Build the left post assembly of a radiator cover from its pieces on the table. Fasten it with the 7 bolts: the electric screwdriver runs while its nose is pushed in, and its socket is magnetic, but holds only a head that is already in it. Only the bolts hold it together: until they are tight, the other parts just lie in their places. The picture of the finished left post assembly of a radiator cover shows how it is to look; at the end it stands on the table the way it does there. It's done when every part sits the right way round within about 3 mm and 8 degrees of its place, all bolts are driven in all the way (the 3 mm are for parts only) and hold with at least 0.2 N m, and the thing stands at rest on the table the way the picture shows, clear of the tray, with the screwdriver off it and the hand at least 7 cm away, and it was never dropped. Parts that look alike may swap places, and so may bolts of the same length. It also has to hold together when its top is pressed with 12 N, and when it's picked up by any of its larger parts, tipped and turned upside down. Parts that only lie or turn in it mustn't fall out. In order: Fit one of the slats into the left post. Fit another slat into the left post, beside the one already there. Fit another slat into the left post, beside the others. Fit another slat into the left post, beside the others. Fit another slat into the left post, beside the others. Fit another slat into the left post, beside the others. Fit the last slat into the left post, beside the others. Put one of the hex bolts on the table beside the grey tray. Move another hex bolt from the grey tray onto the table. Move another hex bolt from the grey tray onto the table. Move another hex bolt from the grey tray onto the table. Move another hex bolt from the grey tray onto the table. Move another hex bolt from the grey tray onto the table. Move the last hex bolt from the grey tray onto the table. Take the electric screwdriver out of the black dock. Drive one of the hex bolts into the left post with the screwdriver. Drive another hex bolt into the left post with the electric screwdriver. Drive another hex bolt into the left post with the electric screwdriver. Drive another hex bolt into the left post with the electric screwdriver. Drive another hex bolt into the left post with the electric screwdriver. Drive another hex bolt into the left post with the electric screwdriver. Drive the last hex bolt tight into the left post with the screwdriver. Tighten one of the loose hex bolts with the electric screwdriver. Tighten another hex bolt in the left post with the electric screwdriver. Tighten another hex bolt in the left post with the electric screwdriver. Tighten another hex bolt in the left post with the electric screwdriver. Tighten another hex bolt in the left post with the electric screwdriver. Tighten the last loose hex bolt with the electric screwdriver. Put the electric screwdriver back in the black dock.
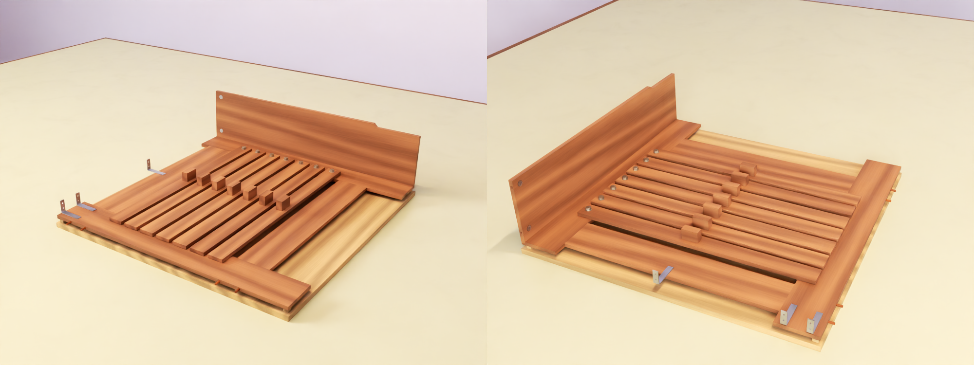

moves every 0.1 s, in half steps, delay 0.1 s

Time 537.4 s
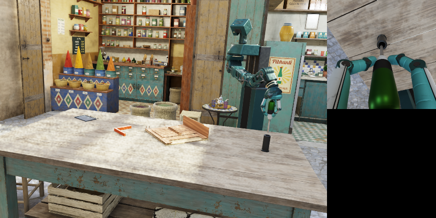C513 R661592645500600500457500590026t500480651i520511652m482511651e648555723

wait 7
Ri465479474m534481474
hold
Rm534481474
hold
hold
Rm534481474
Rm534481474
Rt500527484m534481474
Rm534481474
Rm534481474
hold
Rm534481474
Rm534481474
Rm534481474
Rm534481474
Rm534481474
Rm534481474
Rm534481474
Rm534481474
Rm534481474
Rm534481474
Rm534482474
Rm534482474
Rm534482474
Rm534482474
Rm534482474
Rm534482474
R501492501m534482474
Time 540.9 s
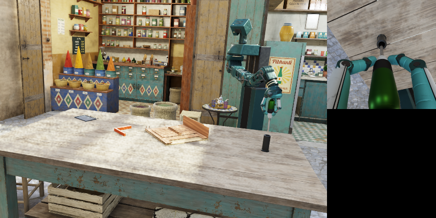C513 R661591645500600500457500590026t500480651i520511652m482511651e648554723

R501478501m534482474
R499462501i465479473m534482474e500464500
R499448501i465479473m534482474e500448503
R499440501i465479473m534482474e500440503
R500444503i465479473m534482474e500442503
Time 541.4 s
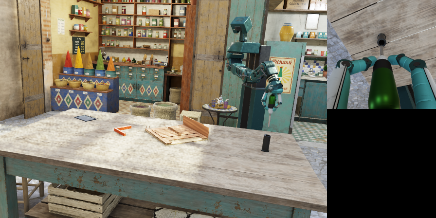C513 R661582645500600500456500590026t500480651i520511652m482511651e648548723

R500450503i465479473m534482474e500446503
R501460501i465479473m535482474e502456504
R501476501i465479473m535482474e502474504
Ri465479473m535482474
R499498501i465479473m535482474
